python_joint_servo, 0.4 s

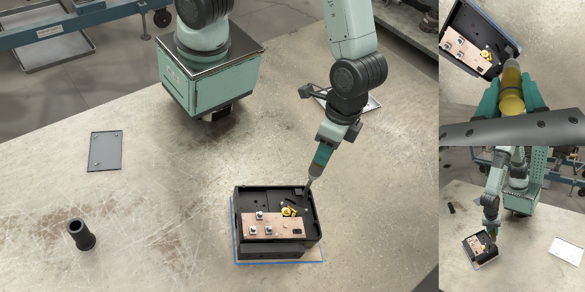R joints -11 29 -10 110 9 37 -24, 468 -3 239, 8 0 -100, -35 94 -3, 33. Camera 662 -489 829, -46 40 -80, 57 82 8
arm.servo_j([-0.199, 0.514, -0.180, 1.920, 0.149, 0.640, -0.425])
arm.gripper.move(0.033)

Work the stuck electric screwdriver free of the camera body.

arm.servo_j([-0.199, 0.531, -0.180, 1.919, 0.149, 0.632, -0.424])
arm.gripper.move(0.000)
